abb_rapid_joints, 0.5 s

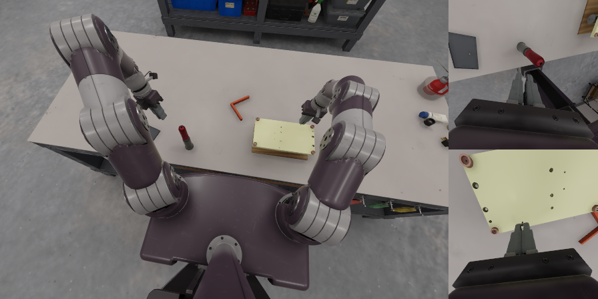R joints 16 61 29 47 10 46 -23, 551 -298 158, -1 13 -99, 0 99 13, 5. L joints 31 36 20 89 13 50 123, 397 345 278, -14 -28 -95, -26 -92 31, 9. Torso joints 848. Base. Camera 2 9 940, 39 6 -92, 16 -99 0
T_ROB_R: MoveAbsJ [15.8,61.1,28.8,46.9,9.7,45.7,-22.8], vmax, fine, tool0;
T_ROB_R: g_MoveTo 4.5;
T_ROB_L: MoveAbsJ [31.1,36.4,20.4,89.4,12.5,49.6,123.1], vmax, fine, tool0;
T_ROB_L: g_MoveTo 9.3;
Set_torso [848.1];
Set_base [0.0,0.0,0.0];

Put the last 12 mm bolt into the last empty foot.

T_ROB_R: MoveAbsJ [19.5,73.4,15.9,39.4,0.3,51.2,-19.8], vmax, fine, tool0;
T_ROB_R: g_MoveTo 0.0;
T_ROB_L: MoveAbsJ [38.2,52.5,19.2,76.4,2.2,46.0,146.1], vmax, fine, tool0;
T_ROB_L: g_MoveTo 9.6;
Set_torso [834.6];
